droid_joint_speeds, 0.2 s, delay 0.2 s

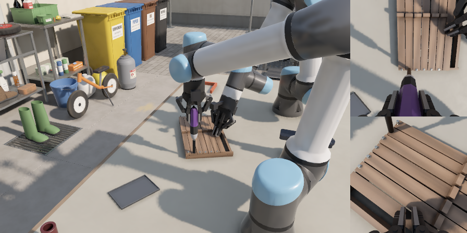R joints 35 12 142 178 80 -23, 323 -18 813, 22 38 -90, 87 -50 0, 9. L joints 23 -7 121 113 90 140, 377 136 948, -1 0 -100, -89 -45 1, 29. Camera 72 1046 1454, 34 -82 -47, -93 -38 -2

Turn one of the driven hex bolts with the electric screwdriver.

[0.00, 0.00, 0.00, 0.00, 0.00, 0.00, 0.89, 0.00, 0.00, 0.00, 0.00, 0.00, 0.00, 0.79]
